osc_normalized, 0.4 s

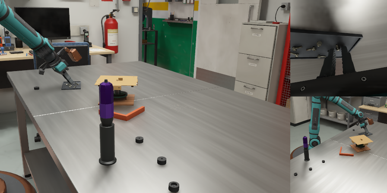R 578 386 22, 57 7 -82, -12 99 0, 14. Base. Camera 155 -1115 398, 49 82 -29, 86 -51 2

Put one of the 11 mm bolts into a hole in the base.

[-0.004, -0.004, -0.007, 0.000, 0.000, 0.000, 0.74, 0.000, 0.000, 0.000]
